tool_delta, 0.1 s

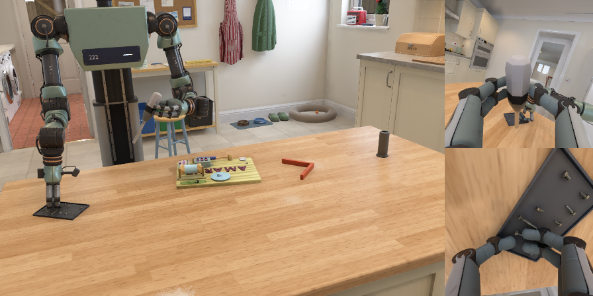R -588 612 1177, -10 98 -14, 38 -10 -92, 9, tips 0 -14 129, 12 13 130, -12 13 131. L -254 322 1336, -65 -21 -73, -69 -27 68, 27, tips 0 21 144, 12 -23 147, -12 -23 147. Base. Camera 617, -1 34 94, 100 4 0

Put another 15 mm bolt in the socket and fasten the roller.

R501500502500500500492t500504500i500495500m500495500 L500500500500500500485t500471486i500528488m500526490 B500500500
